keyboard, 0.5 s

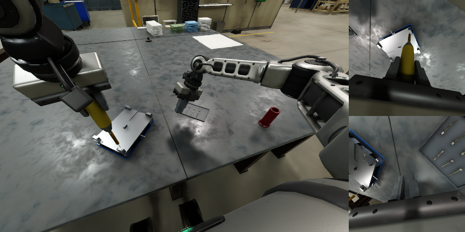R 22 386 400, -37 91 -19, 83 41 38, 12. L -190 198 212, -14 95 26, -88 0 -47, 34. Base. Head -18 47. Camera 456, 0 73 68, 100 0 0

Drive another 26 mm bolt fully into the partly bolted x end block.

R> d21 f11 w23 k2 e27 l15 x1 L> x34
